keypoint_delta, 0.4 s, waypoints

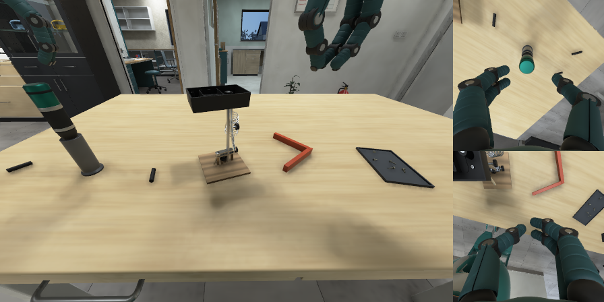R 141 14 252, 2 100 1, 93 -2 37, 6, tips 0 -13 146, 12 11 146, -12 11 147. L -358 13 299, 0 100 0, -86 0 -51, 70, tips 0 48 146, 12 -39 147, -12 -39 147. Base. Head 0 35. Camera 271, 0 58 82, 100 0 0

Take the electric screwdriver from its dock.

R590500488493500496501500499t500500500i500501500m500499500 L500500500510500506489500494t500494500i500504500m500504500 B500500500
